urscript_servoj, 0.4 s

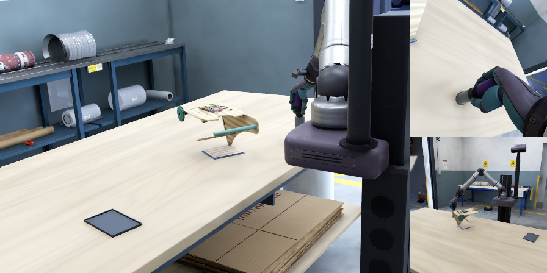R joints 68 50 11 83 39 23 -73, 430 -485 115, 0 1 -100, 92 -39 0, 26, tips 15 26 124, 21 67 126, 3 66 126, -13 59 122, -28 61 109. Torso joints 675. Base. Camera -508 1315 622, 59 -75 -28, -80 -60 -6
servoj([1.1827, 0.8691, 0.1961, 1.4505, 0.6737, 0.3983, -1.2654])
rq_move(186)
set_thumb([0.015, 0.026, 0.124])
set_index([0.021, 0.067, 0.126])
set_middle([0.003, 0.066, 0.126])
set_ring([-0.013, 0.059, 0.122])
set_little([-0.028, 0.061, 0.109])
set_torso([0.675])
set_base([0.000, 0.000, 0.0000])

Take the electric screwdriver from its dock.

servoj([1.1339, 0.7467, 0.1220, 1.4342, 0.6272, 0.5213, -1.1478])
rq_move(225)
set_thumb([0.018, 0.061, 0.110])
set_index([0.020, 0.044, 0.118])
set_middle([0.004, 0.055, 0.122])
set_base([0.000, 0.000, -0.0001])
